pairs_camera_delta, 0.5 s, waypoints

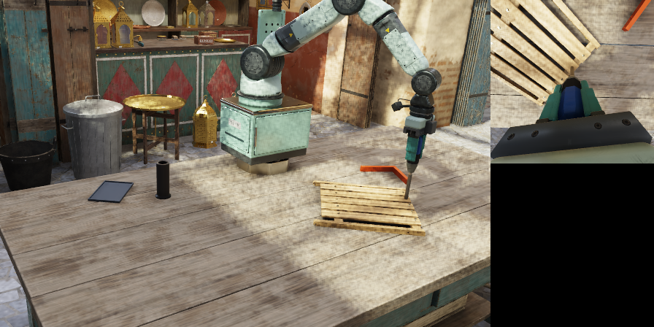R 507 -25 1525, -5 94 35, 69 -22 69, 32. Camera 645, 4 -94 -35

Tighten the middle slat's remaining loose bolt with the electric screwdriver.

position x=+0 y=+5 z=+2 rotation rx=+0.2 ry=+0.2 rz=-0.3 grip=-10
